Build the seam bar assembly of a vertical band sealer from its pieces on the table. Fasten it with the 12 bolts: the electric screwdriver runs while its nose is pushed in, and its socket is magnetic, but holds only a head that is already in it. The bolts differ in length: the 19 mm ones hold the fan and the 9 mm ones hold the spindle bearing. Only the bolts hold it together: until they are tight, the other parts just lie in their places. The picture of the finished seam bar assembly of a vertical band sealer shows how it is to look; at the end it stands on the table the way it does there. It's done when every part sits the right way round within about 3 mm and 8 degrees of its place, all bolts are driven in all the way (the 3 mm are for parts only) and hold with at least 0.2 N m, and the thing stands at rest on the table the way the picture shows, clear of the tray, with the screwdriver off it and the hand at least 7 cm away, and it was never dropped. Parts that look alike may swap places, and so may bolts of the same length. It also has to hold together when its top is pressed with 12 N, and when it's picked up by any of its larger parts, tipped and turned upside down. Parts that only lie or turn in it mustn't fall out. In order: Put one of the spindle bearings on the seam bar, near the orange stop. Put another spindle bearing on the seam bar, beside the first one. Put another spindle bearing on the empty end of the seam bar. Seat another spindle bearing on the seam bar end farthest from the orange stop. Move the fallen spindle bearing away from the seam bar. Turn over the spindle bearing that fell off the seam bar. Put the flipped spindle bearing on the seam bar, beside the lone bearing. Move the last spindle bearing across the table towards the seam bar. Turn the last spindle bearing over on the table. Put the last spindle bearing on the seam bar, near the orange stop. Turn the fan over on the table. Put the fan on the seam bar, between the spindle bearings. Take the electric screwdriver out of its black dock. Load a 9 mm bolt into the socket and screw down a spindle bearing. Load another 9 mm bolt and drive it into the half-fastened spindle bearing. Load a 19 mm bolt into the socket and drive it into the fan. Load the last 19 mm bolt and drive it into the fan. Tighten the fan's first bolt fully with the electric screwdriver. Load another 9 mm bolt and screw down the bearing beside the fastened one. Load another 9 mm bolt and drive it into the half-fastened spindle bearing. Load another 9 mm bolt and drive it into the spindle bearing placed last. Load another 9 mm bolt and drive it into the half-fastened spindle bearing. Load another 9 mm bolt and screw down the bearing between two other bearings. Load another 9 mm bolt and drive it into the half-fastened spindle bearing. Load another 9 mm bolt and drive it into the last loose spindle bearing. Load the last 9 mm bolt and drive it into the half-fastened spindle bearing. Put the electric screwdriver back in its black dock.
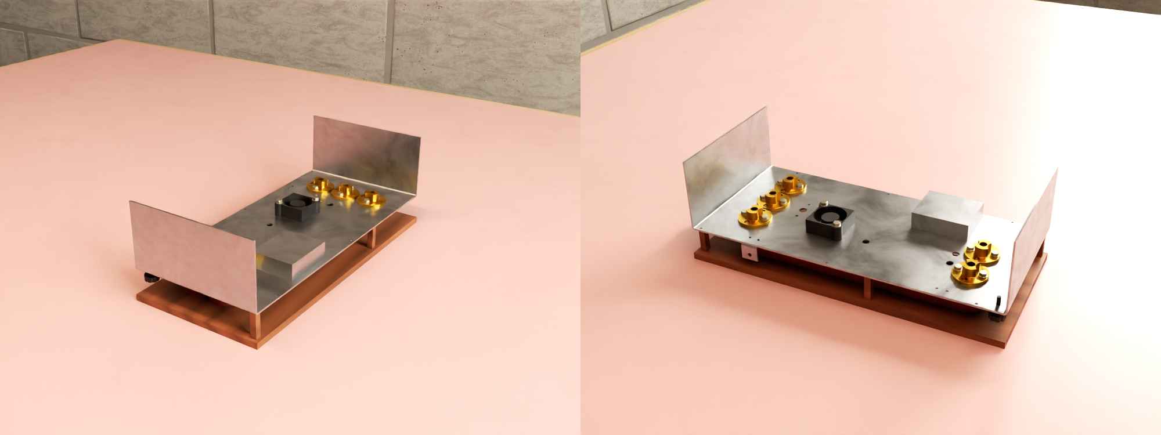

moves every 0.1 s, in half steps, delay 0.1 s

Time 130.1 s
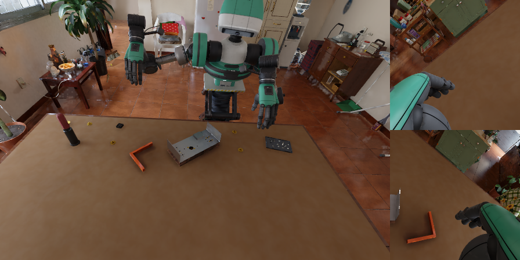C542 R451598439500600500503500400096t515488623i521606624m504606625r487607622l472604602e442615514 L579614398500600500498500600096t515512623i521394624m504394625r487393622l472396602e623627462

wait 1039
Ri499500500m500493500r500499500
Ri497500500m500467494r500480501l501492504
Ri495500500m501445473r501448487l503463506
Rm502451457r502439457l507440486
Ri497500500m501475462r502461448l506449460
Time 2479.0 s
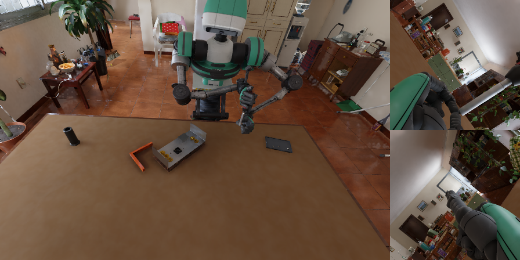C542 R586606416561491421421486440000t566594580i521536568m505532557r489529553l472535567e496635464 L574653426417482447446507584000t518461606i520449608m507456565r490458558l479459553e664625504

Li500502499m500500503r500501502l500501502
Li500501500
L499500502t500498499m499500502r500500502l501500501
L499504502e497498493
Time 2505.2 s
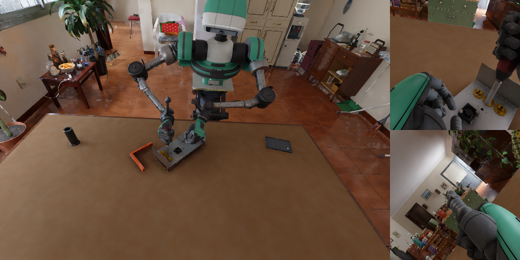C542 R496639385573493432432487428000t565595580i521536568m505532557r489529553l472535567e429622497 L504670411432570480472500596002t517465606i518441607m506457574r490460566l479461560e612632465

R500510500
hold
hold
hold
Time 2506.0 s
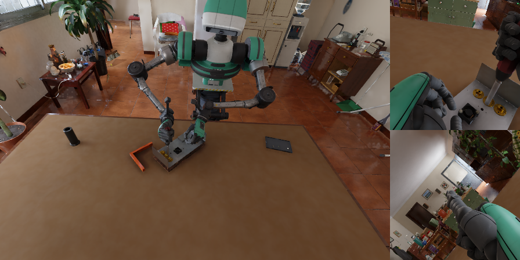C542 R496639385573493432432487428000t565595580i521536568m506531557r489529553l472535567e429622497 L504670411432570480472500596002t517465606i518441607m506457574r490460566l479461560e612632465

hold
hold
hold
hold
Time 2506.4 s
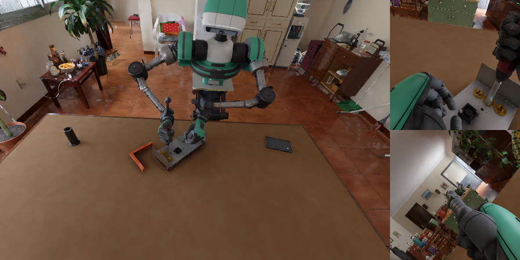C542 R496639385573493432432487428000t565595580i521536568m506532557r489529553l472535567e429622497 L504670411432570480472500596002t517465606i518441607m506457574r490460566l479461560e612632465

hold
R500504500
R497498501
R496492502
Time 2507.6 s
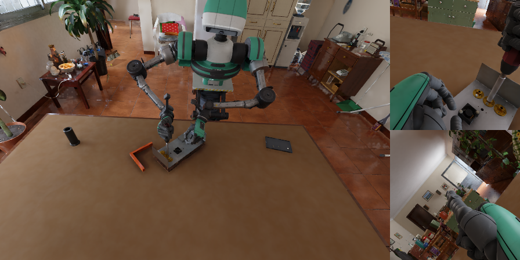C542 R495634385573491432431487428000t565595580i521536568m505532557r489529553l473535567e428620498 L504670410432570480472500596002t517465606i518441607m506457574r490460566l479461560e612632465

hold
hold
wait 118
Le498516511
Le494544527
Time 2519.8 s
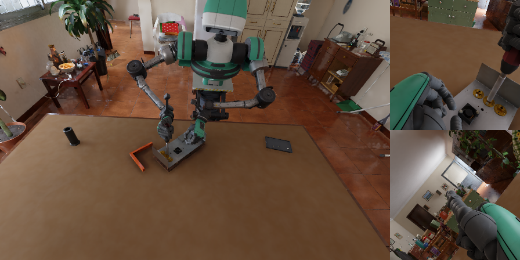C542 R495634385573491432431487428000t565595580i521536568m505532557r489529553l473535567e428620498 L504670410432570480472499596002t517465606i518441607m506457574r490460566l479461560e612632465

Le488562543
Le484568549
Le478564555
Le472562556
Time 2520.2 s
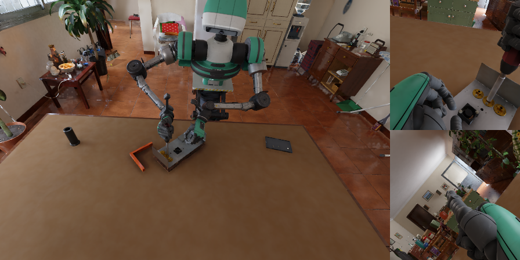C542 R495634385573491432431487428000t565595580i521536568m505532557r489529553l473535567e428620498 L504670410432571481472499596002t517465606i518441607m506457574r490460566l479461560e610642472

L499498502e467556560
Le462552561
Le464540555
hold
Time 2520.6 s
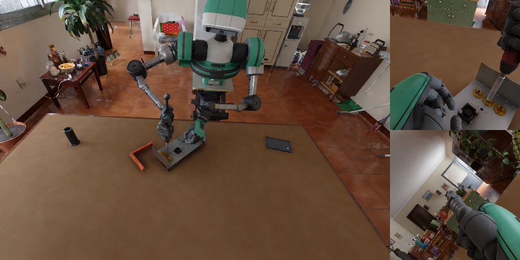C542 R495634385573491432431487428000t565595580i521536568m505532557r489529553l473535567e428620498 L504670411432571481472499596002t517465606i518441607m506457574r490460566l479461560e603653484

L500500500
hold
hold
hold
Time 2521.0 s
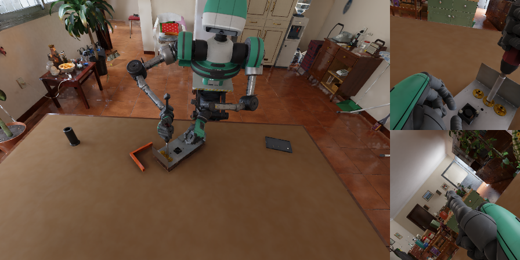C542 R495634385573491432431487428000t565595580i521536568m505532557r489529553l473535567e428620498 L504670410432570480472499596002t517465606i518441607m506457574r490460566l479461560e601656487

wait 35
R502494501 L511496502502498501500
R502476501 L534490506505492503500
R500458500 L564484509508484506500t500501500
R500448500 L589478511511478509500
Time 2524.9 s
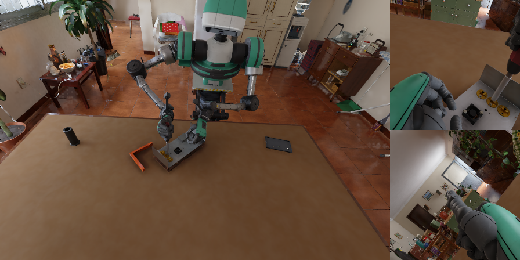C542 R495631385573491432431487428000t565595580i521536568m505532557r489529553l473535567e428619498 L508669411431570480469497595002t517465606i518441607m506457574r490460566l479461560e602657488

R508450503 L599476513514476512500e560508525
R525454509502498501500 L602474513515476510500
R545460515 L602476513514476507500e559500523
R562466522500496500500 L604480514514478507500
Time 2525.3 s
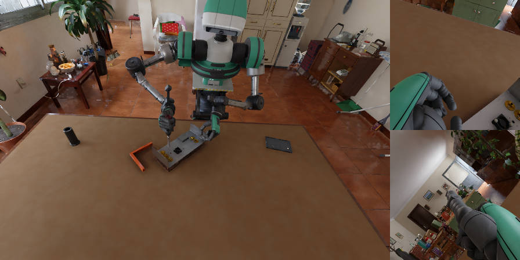C542 R498622386573492433432487428000t565595580i521536568m505532557r489529553l473535567e427616498 L527664413430567474454486588002t517466606i518441607m506457574r490460566l479461560e613659494

R573470524500496500500e512504474 L607484513514482504500
R576470526500496500500 L607488513514484504500
R574470525501496503500 L605494515515484503500e562490529
R573470527499496502500 L605496515514486500500
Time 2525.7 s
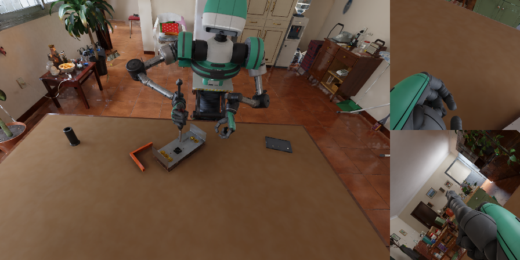C542 R510617391575491434433487426000t565595580i521536568m505532557r488529553l473535567e429617494 L546662416431567472445477581002t517466606i518441607m506457574r490460566l479461560e625659500

R575470528500496500500 L608496514512490496500
R575474528500494500500 L610498515512492496500
R573474527502494501500 L610498515511494495500e570468539
R573474527 L607498516510494492500
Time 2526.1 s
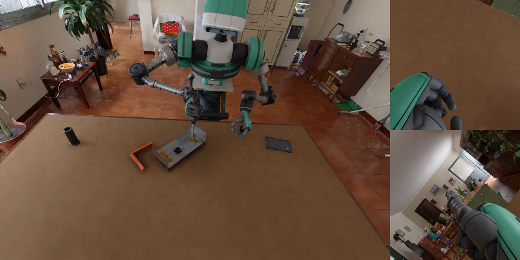C542 R525611396577491436436487424000t565595580i521536568m505532557r488529553l473535566e434620488 L567661419434570472439471574002t517466606i518441607m506457574r490460566l479461560e638655507

R575474528500496500500 L607496516508496491500
R574478525500496500500e543512457 L605498515509498489500
R574480525500496500500 L605500512511500488500
R575480528502496501500 L602504513509502487500
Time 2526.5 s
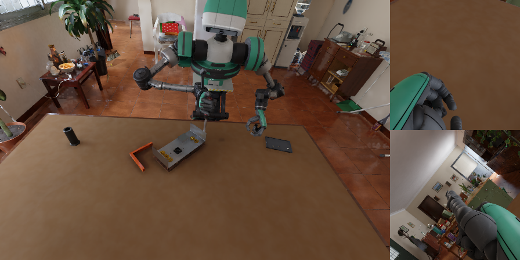C542 R542606402578491439438487423000t565595580i521536568m505532557r488529553l473535566e441623480 L592661423440576476435470570002t517466606i518441607m506457574r490460566l479461560e651647516

R577482529502496501500 L601510514508504484500e553444543
R577482529499496502500 L600518516505506482500
R578484528499496502500 L598524515504506479500
R578488528502496501500e565512464 L595536515504508479500
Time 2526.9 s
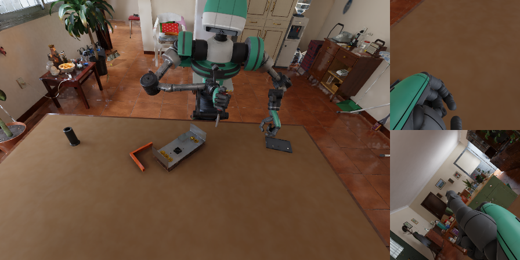C542 R558603408580491441440487421000t565595580i521536568m505532557r488529553l473535566e452626472 L612664426448583481434474570002t517466606i518441607m506457574r490460566l479461560e661637524

R577488529502496501500 L592542513504508476500
R578488528500496500500 L591550515502510472500
R578488528500496500500e571504473 L589552514500512471500
R578490528502496501500 L588550513500514471500
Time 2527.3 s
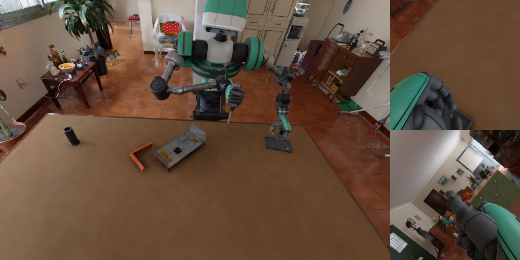C542 R573600414582491443443487419000t565595580i521536568m505532557r488529553l473535566e466629466 L632673429462591486435484574002t517466606i518441607m506457574r490460566l479461560e666630533

R573490527502496501500 L578546509500512474500
R564492523502496501500 L555542508501508481500
R546492518500496500500 L530534505499504490500
R522494510 L511520505499502494500
